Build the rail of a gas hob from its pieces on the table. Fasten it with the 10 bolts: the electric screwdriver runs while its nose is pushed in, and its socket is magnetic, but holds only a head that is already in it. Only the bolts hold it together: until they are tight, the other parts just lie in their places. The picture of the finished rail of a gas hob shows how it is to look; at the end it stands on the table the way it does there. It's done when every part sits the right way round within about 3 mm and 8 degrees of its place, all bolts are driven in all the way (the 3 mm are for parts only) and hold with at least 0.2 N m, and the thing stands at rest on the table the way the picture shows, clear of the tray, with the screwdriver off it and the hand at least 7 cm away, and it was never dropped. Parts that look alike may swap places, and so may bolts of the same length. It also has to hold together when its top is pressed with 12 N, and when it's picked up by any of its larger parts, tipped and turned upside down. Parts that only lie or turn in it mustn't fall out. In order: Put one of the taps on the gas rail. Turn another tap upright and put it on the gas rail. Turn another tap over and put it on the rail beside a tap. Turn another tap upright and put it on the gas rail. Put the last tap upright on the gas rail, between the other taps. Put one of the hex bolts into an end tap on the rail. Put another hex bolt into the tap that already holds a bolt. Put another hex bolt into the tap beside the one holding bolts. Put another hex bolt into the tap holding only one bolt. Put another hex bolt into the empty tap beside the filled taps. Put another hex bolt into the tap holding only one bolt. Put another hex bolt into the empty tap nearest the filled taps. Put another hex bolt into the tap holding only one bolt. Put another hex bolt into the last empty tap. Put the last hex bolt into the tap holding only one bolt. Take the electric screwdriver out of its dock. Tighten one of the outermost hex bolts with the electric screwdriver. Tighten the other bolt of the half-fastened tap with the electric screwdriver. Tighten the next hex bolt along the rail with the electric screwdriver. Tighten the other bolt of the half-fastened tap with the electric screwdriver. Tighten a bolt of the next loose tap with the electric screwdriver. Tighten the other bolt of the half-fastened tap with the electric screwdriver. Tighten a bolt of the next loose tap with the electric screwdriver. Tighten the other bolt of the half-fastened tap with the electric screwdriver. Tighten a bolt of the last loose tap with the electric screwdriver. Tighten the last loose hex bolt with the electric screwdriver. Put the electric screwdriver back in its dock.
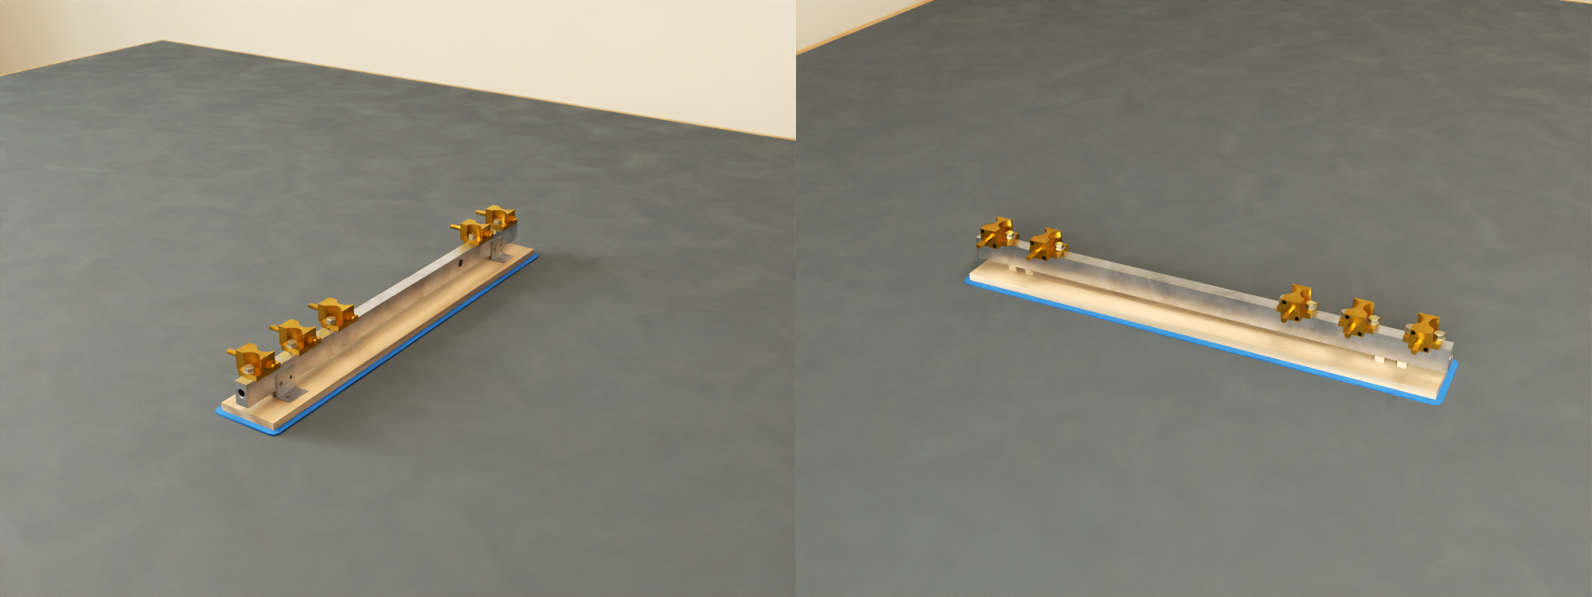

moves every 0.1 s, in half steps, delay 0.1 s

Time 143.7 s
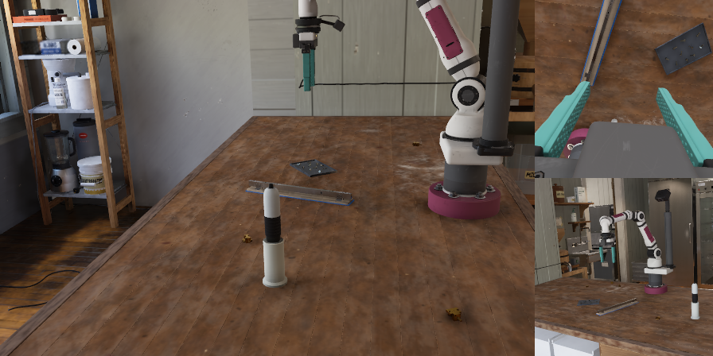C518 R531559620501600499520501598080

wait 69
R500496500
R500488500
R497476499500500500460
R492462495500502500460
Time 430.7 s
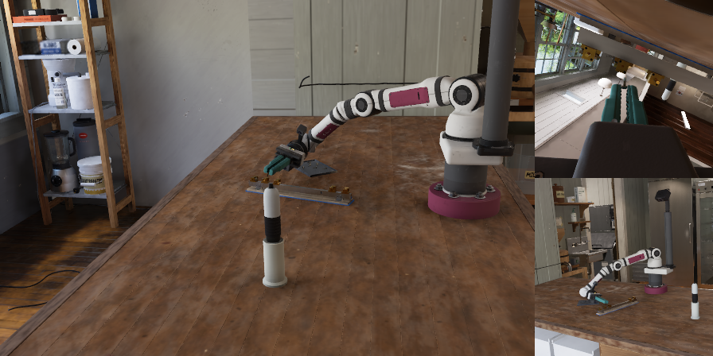C518 R501616614450507414584527453006

R500512500
R500510500
R500508500
R500508500
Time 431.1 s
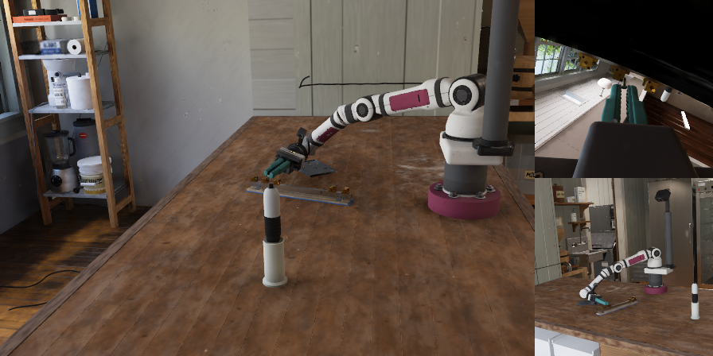C518 R501618614450507414584527453006

R500506500
hold
hold
hold
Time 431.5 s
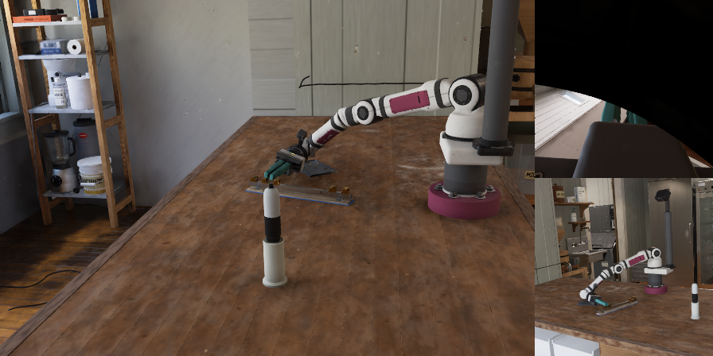C518 R501619614450507414584527453006

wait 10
R500502500
R498502501502500499500
R498502501503500498500
R498502501
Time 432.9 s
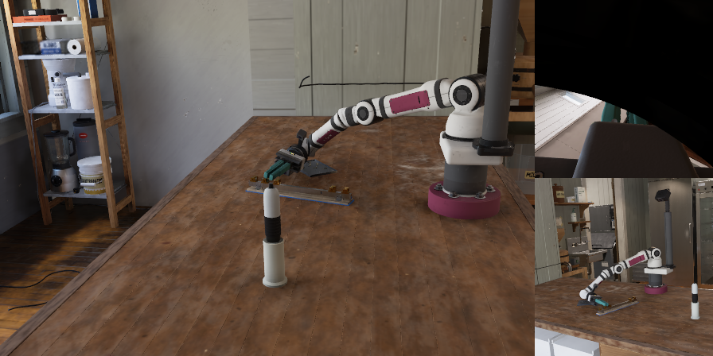C518 R501619614450508414584527454006

R500504500
hold
hold
hold
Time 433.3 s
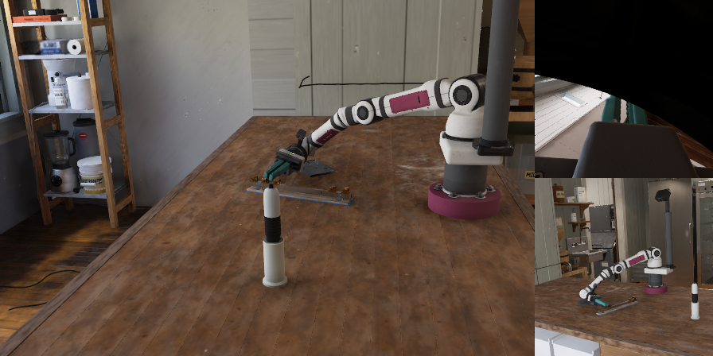C518 R501619614450508414584527454006

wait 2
R502502499
R502498499
R502498499500500500500
hold
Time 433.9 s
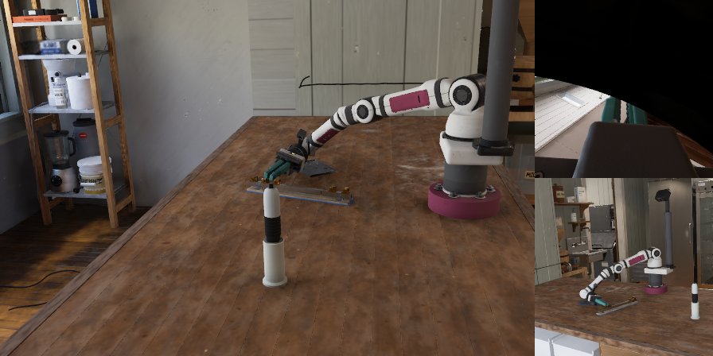C518 R501619614450509414584527454006

hold
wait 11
R500500500498500501500
R498500501496500500500
R498502501
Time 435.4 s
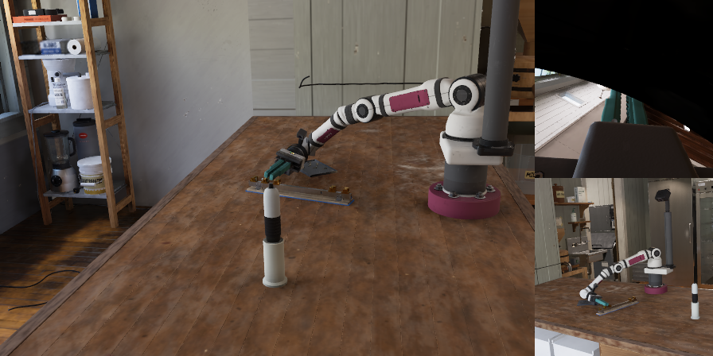C518 R501619614450508414584527454006

R498502501
hold
R500502500
hold
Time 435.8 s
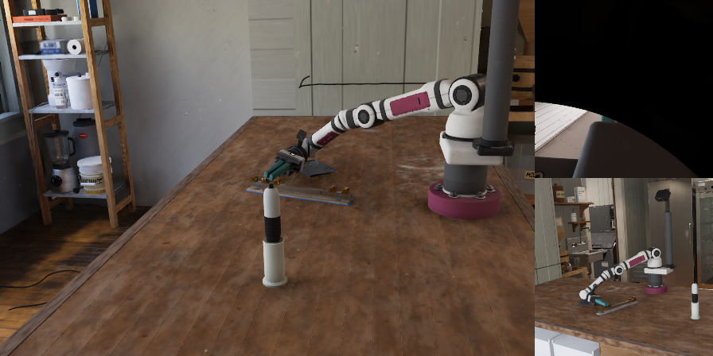C518 R501619614450507414584526453006

hold
R500502500
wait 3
R500498500
R502496499
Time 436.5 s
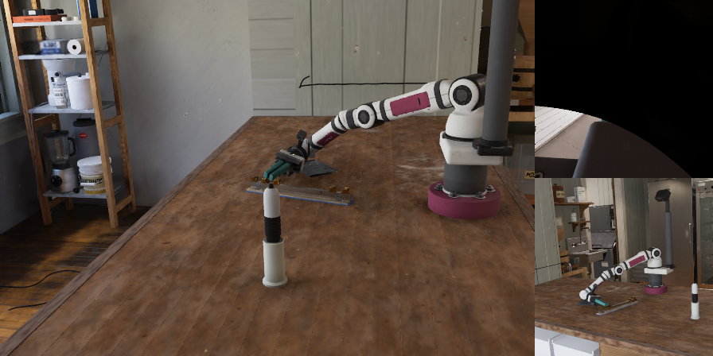C518 R501619614450506414584526453006

hold
hold
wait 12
R497500499501500497500
R497502499500500496500
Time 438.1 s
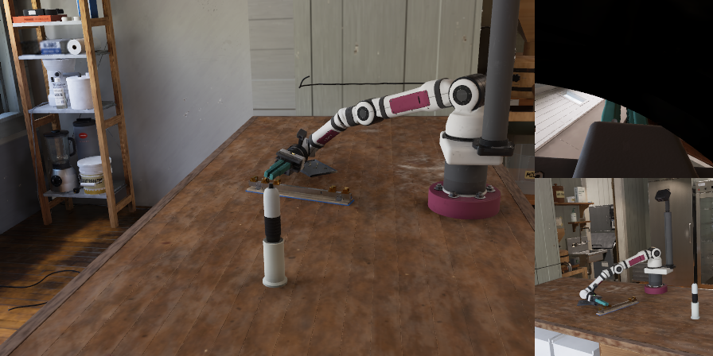C518 R501619614450507414584526453006

R499504498
hold
R500502500
hold
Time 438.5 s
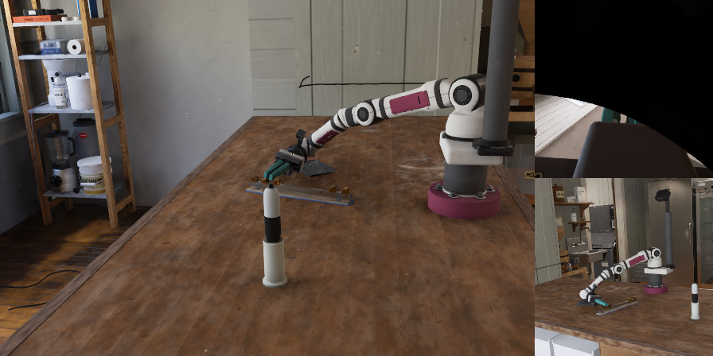C518 R501619614450507414585524453006

hold
hold
hold
R500502500499500503500
R500502500498500504500
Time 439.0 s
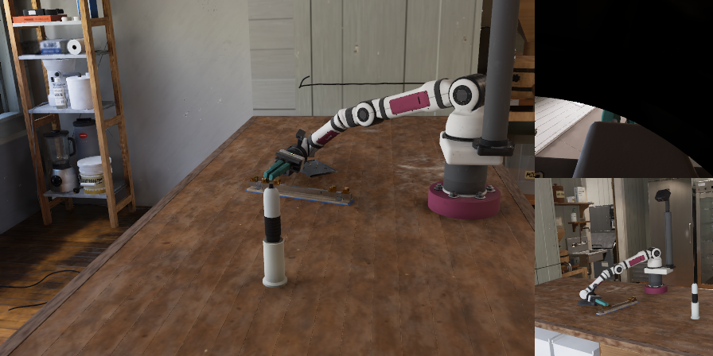C518 R501619614450507414585525453006

R500504500
hold
hold
hold
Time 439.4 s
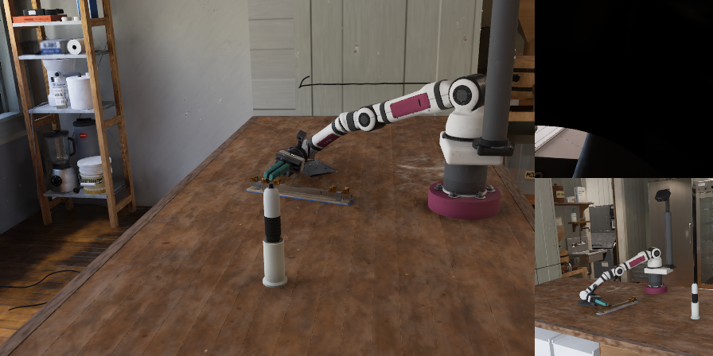C518 R501619614450505414584526453006

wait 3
R502502499
R503498498500500500500
hold
R500498500
hold
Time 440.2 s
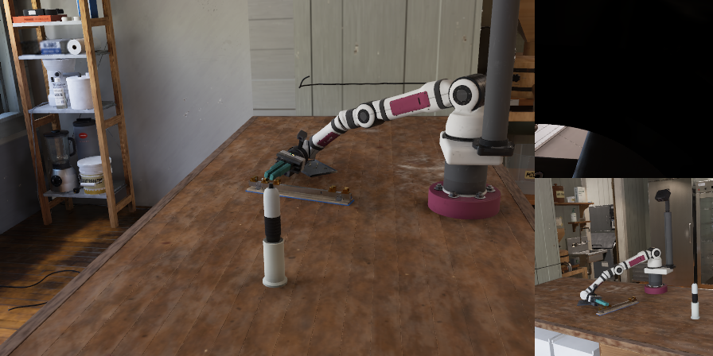C518 R501619613450505414584525453006

hold
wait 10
R498500501
R497500502497500499500
R498502501
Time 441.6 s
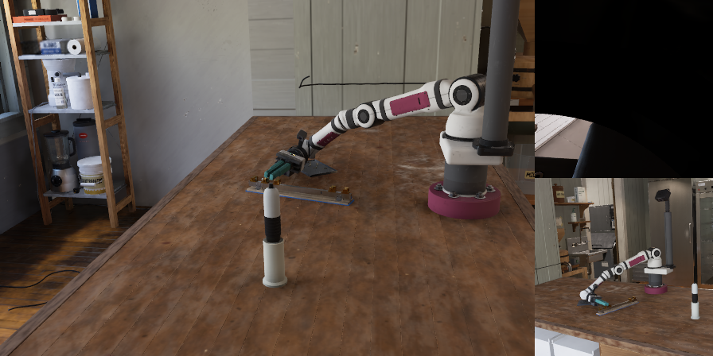C518 R501619614450505414584526453006

R500506500
hold
hold
hold
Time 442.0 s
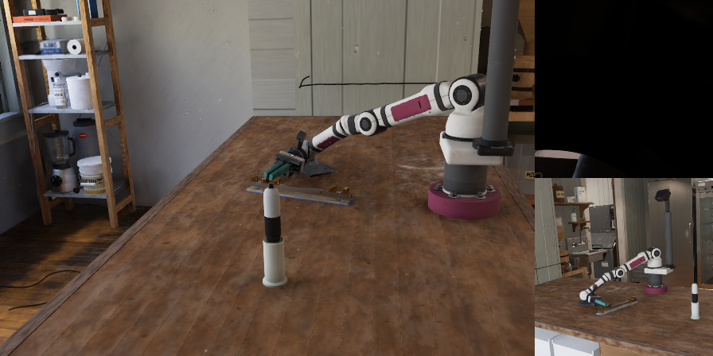C518 R501619614450504413584525452006

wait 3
R500502500
R500498500500500500500
R502498499
hold
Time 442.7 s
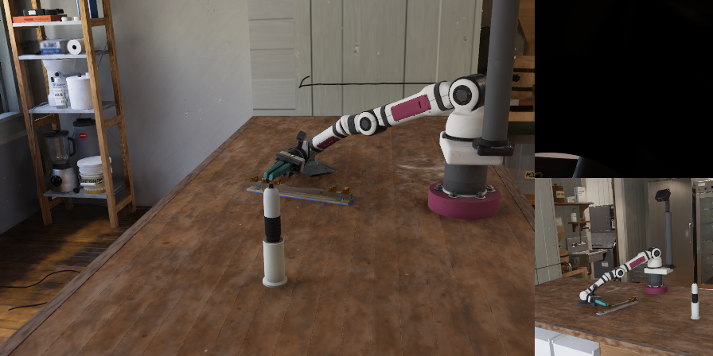C518 R501619614450503413584525452006

hold
hold
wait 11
R501500502503500501500
R501500502504500502500
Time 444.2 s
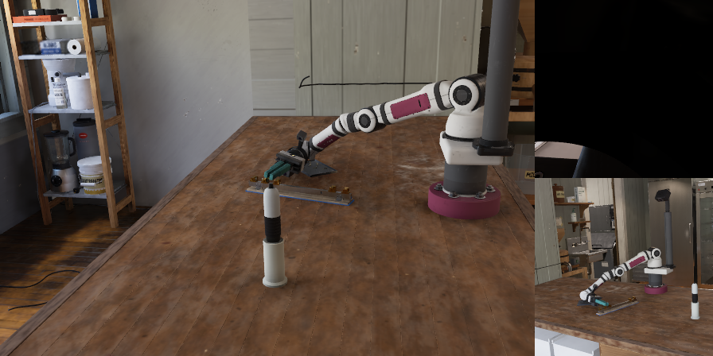C518 R501619614450503413584525452006

R501504502
hold
hold
R500502500
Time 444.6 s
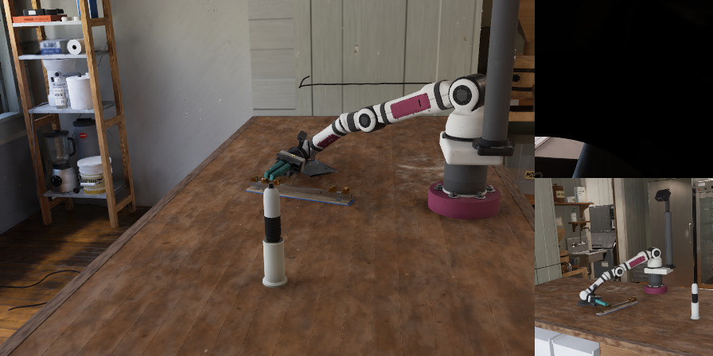C518 R501619614450504414584527453006

hold
R500502500
hold
hold
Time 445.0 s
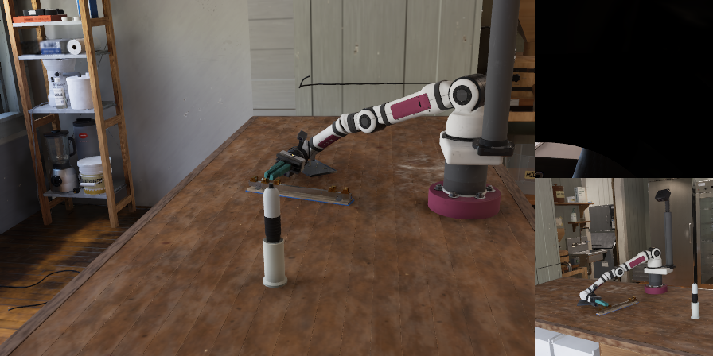C518 R501619614450504414584526453006

hold
R500498500
R502496499
hold
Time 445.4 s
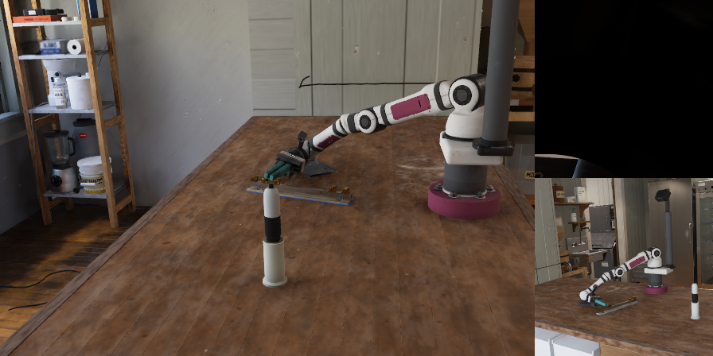C518 R501619614450504414584526453006

hold
hold
hold
hold
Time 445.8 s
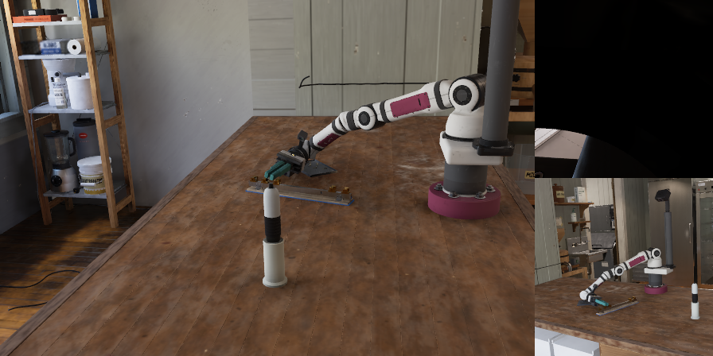C518 R501619614450504414584526453006

hold
hold
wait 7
R498500501499500498500
R497500499498500497500
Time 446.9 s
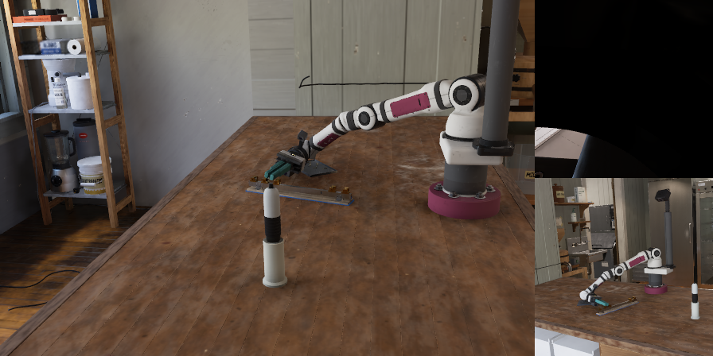C518 R501619614450504413584526453006

R497502499
hold
hold
R501502502
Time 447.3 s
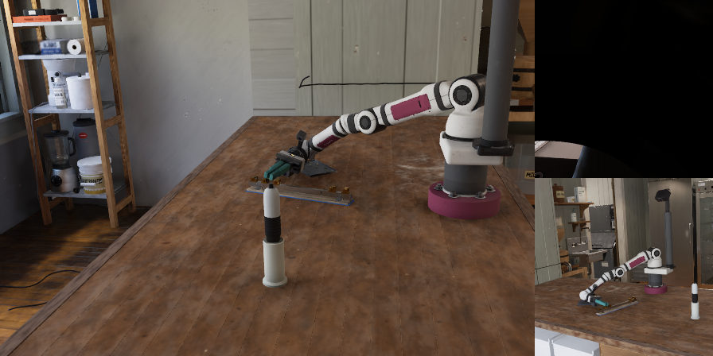C518 R501619614450504413585525453006

hold
hold
hold
R499500498
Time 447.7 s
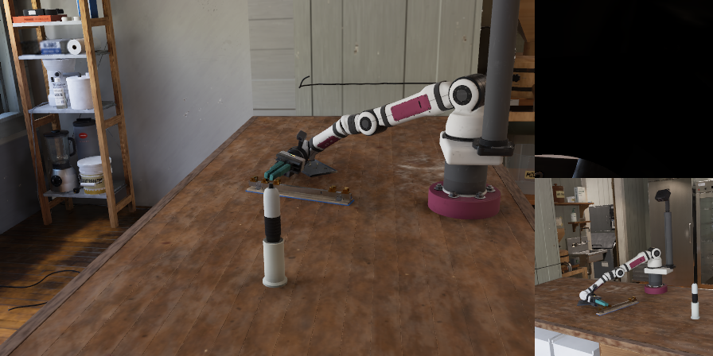C518 R501619614450504413584525453006

hold
hold
hold
hold
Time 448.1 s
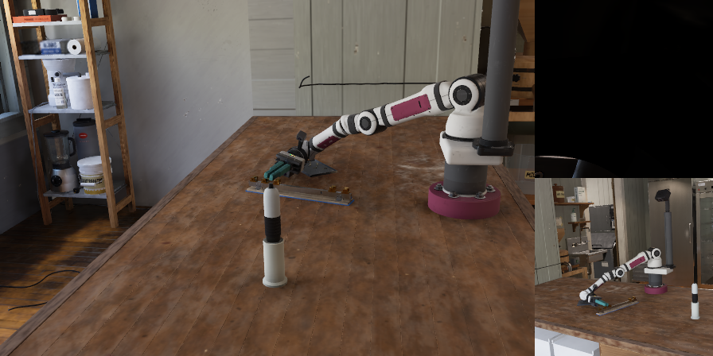C518 R501619614450504413584525453006

hold
hold
R500502500500500500506
hold
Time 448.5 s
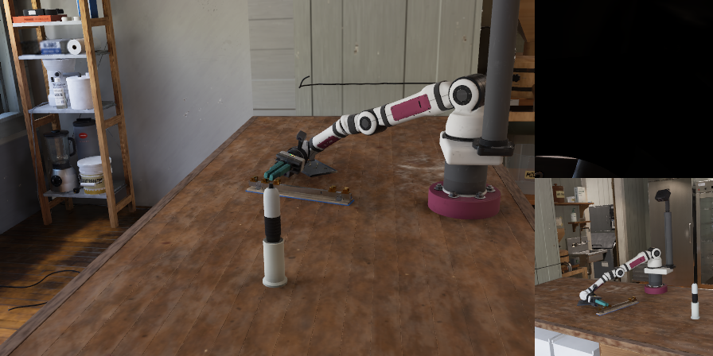C518 R501619614450504413584525453006

hold
hold
R500498500
R500496500500500496500
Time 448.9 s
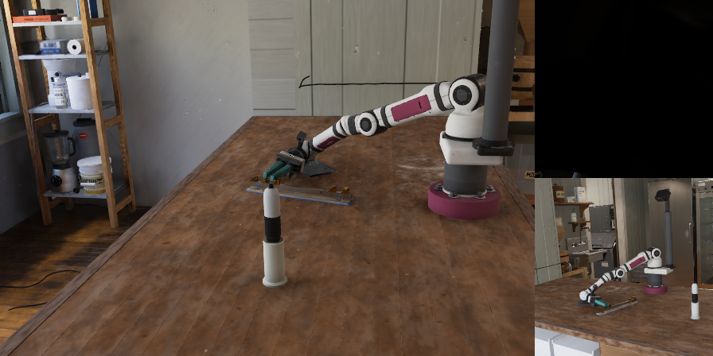C518 R501620614450504413584525453012

R500494500499500491500
R499492498500500481500
R499490498499500472528
R500490500497500469500
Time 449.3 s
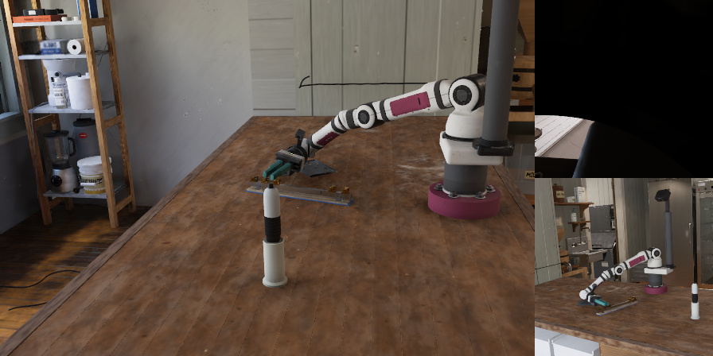C518 R501619614450507414586519452012

R501494502498500471500
R499496503499498479500
R498496501500498488500
R500498500
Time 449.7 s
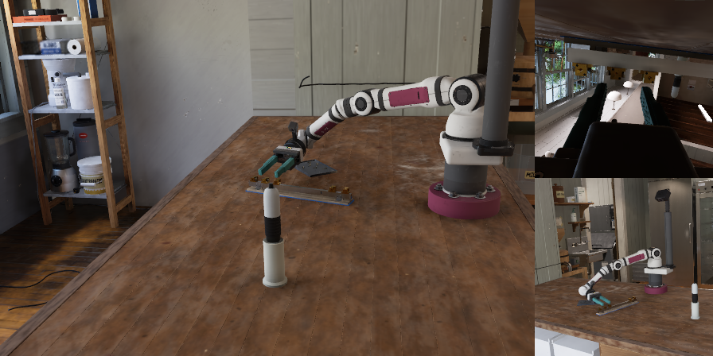C518 R501617614453515413588501452040

hold
hold
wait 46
R500498500
R500488500
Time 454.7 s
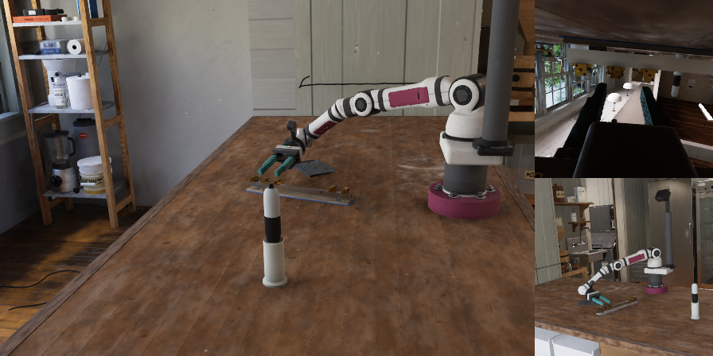C518 R501617614453516413588499453040

R500476500500500500478
R503464498506498501500
R511464495510494501500
R526478493520490502500
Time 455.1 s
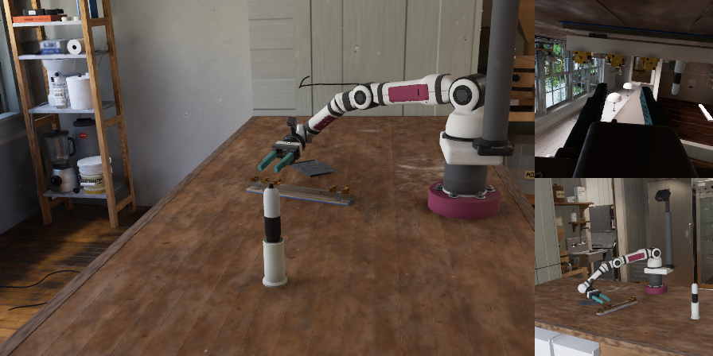C518 R501613614453517413588500453033

R541494490528484503500
R552504488531478504500
R556508488533474503500
R558508491532472506500
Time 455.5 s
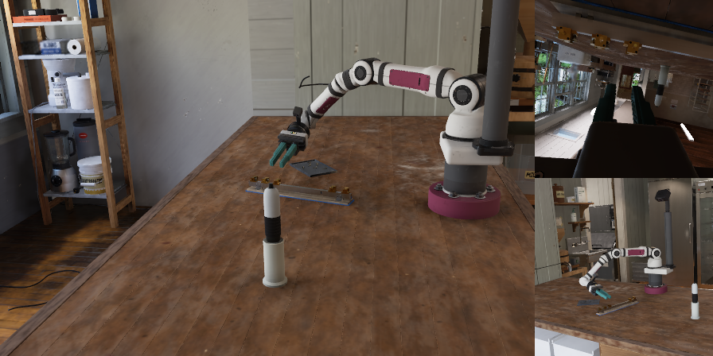C518 R507610612459529413591508460018

R561508495532472506500
R563510498529470505500
R563510502529470505500
R559510507528468506500
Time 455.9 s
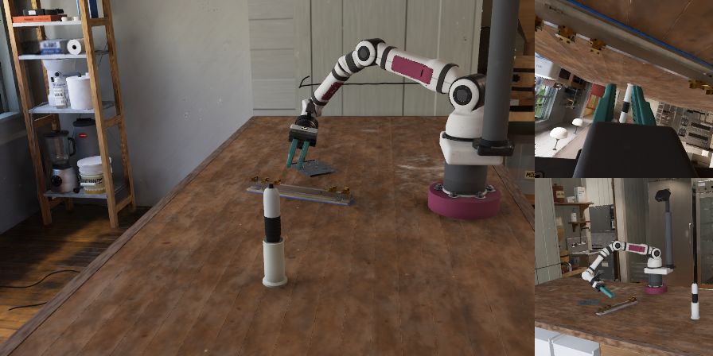C518 R520612610475549417596520482018

R556512510526468507500
R550512516526468507500
R544512521527468509500
R538512526525468510500
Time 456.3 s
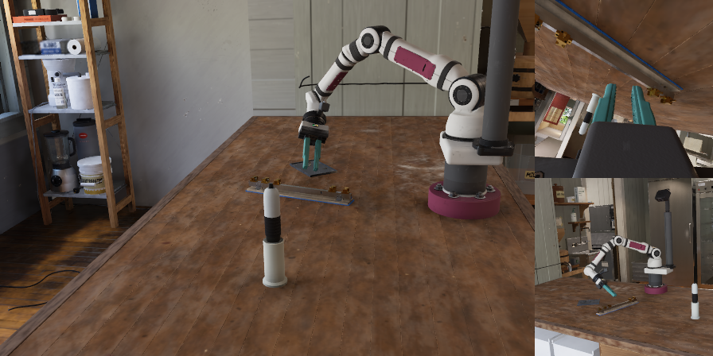C518 R532614612488563423596526507018

R533512526525468510500
R530512533524468508500
R527514539524468508500
R520516546525468510500
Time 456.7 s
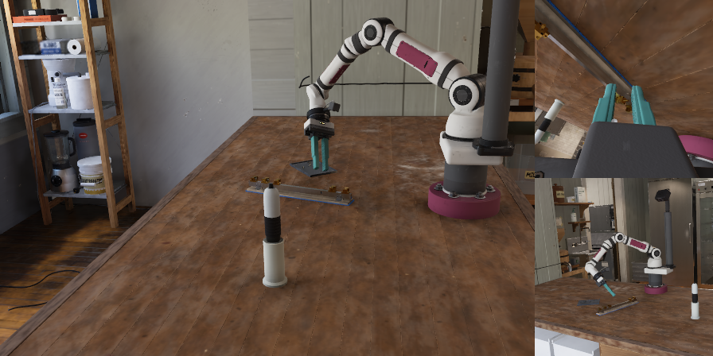C518 R539616618499575434590530533018

R516516551525470510500
R511514555524470511500
R508512557524468511500
R503510560525468510500
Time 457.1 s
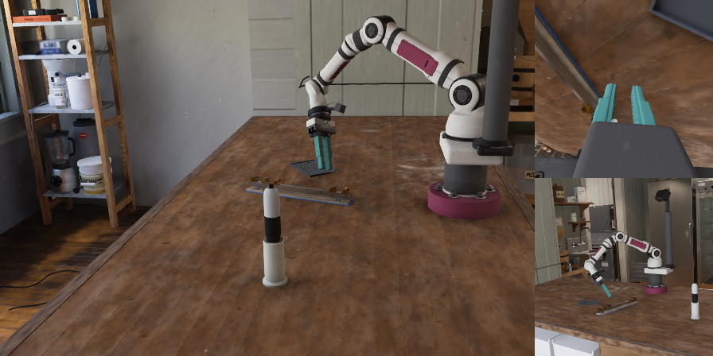C518 R542619628505586448578529556018

R499510562527470509500
R498510563526470507500
R498510563524468508500
R495508563524468508500
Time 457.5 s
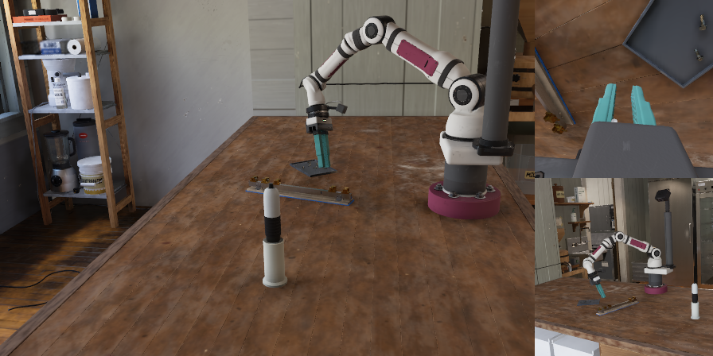C518 R543622640509594466561522576018

R490506563526470507500
R489504561525470506500
R490506559522472505500
R492508548517478504500
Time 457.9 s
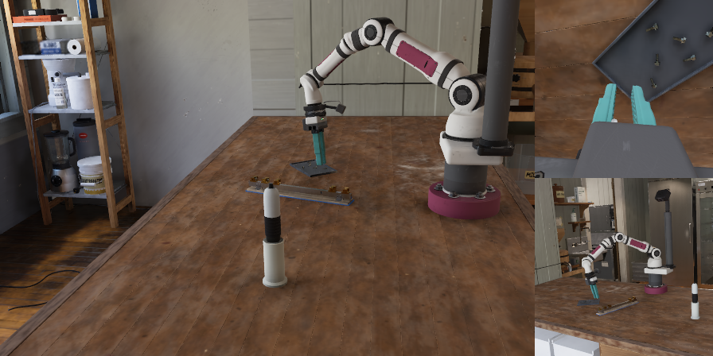C518 R541623653510598484541511590018

R492508536514484503500
R494510525510490501500
R496510517507494500500
R499510510504496502500
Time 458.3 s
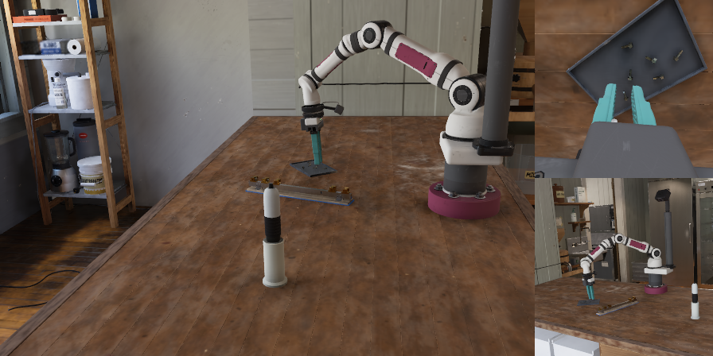C518 R540625661510599494529502596018

R500508504
hold
R498502501502500499500
hold
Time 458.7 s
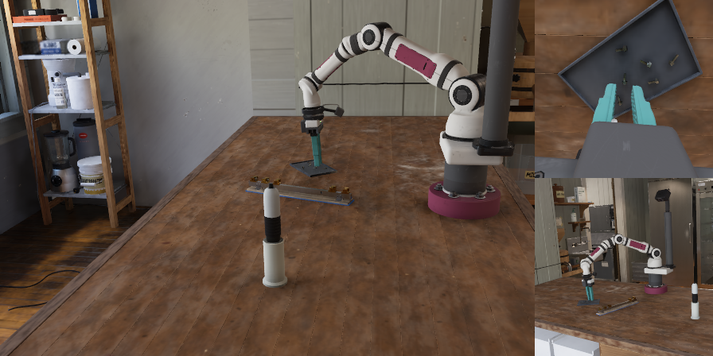C518 R540626662509600496528501596018

R500500500
hold
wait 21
R500500500500498500494
R500504500
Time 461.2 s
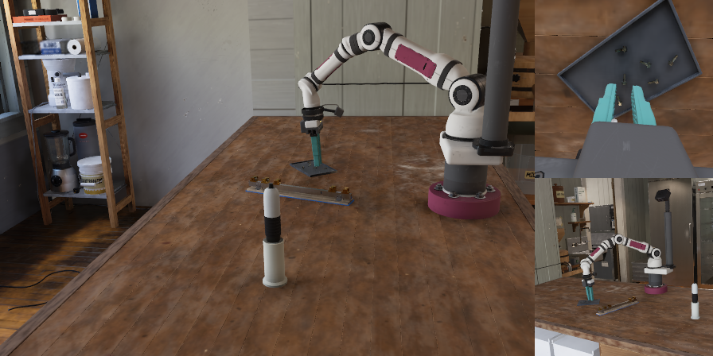C518 R540626662509600497528500596018

R500508500500498500500
R500510500500498500500
R500510500
R500510500
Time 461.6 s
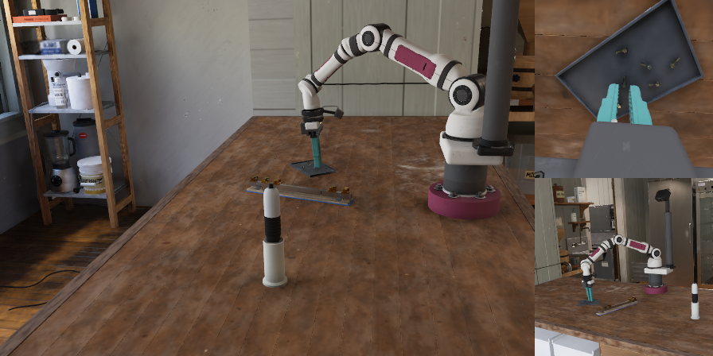C518 R540628662509600497526500597012

R502508499
hold
R500502500
hold
R500502500
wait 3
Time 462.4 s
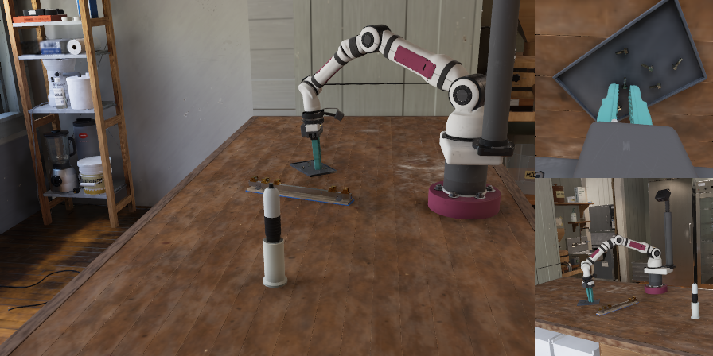C518 R540629662509600497526500597012

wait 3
R500502500500500500497
hold
R500502500500500500497
R500502500500500500497
hold
hold
